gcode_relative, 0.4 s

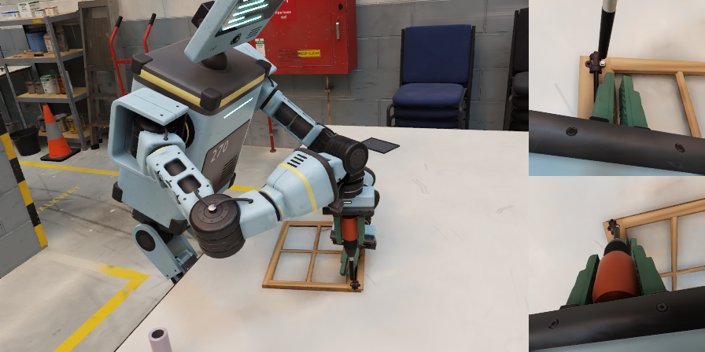R 512 -196 149, 0 1 -100, -98 -21 0, 38. L 490 -161 26, 1 -83 -56, -100 0 -1, 8. Base. Camera 775 -1096 755, -41 81 -42, 91 41 -11

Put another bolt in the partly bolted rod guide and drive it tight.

T1 G91 G1 X0.2 Y-0.3 Z7.7 A0.0 B0.0 C0.0 S0.0
T2 G91 G1 X0.0 Y0.0 Z0.0 A0.0 B0.0 C0.0 S9.1
